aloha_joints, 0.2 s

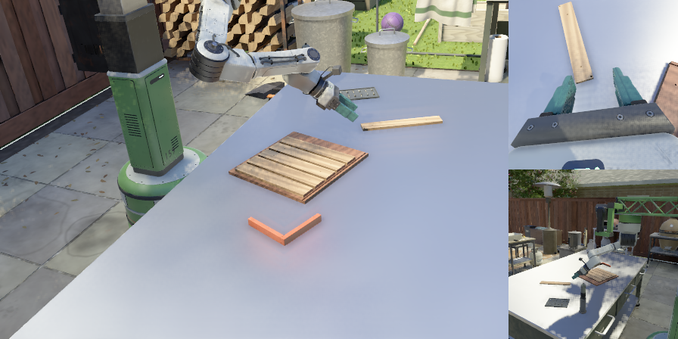R joints 74 76 -118 129 -164 48 64, 759 1 832, 73 24 -64, 33 -94 2, 62. Torso joints 409. Base. Camera 1254 -1514 1559, -44 75 -50, 89 45 -10
[1.284, 1.329, -2.051, 2.257, -2.858, 0.838, 1.123, 0.66, 0.409, 0.000, 0.000, 0.000]

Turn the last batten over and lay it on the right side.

[1.277, 1.245, -2.036, 2.161, -2.854, 0.675, 0.977, 0.66, 0.407, 0.000, 0.000, 0.000]
